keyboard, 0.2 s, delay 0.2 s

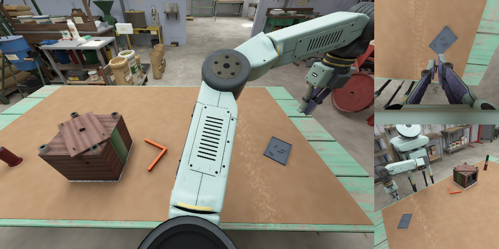R 411 294 401, 0 100 0, 100 0 7, 6. Base. Head 0 43. Camera 564, 0 68 73, 100 0 0

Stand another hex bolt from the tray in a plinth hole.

> x2 B -15 24 0.0
